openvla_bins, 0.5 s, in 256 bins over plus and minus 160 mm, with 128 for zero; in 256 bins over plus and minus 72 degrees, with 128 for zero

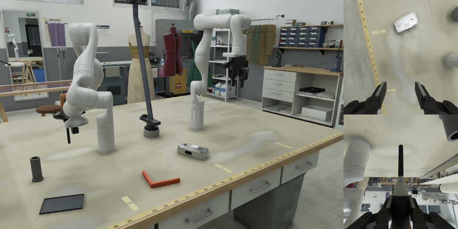R -465 7 1209, -50 21 84, -83 16 -54, 30. L 346 -164 1449, 0 96 27, -47 -24 85, 58. Camera 599, 0 -96 -27

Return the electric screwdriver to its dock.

56 148 86 128 108 123 46 128 128 128 128 128 128 173
